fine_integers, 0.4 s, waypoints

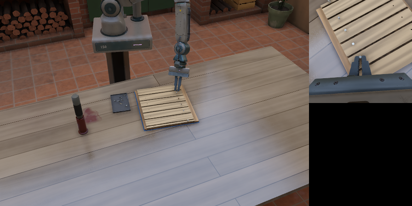R 428 329 44, 46 -16 -87, -33 -94 0, 6. Base. Camera 1711 56 1097, -74 8 -66, 12 99 0
42845,32881,4383,29154,-4991,7682,617,0,0,0

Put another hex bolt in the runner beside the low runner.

42723,32841,4007,29152,-4990,7681,339,2,3,1
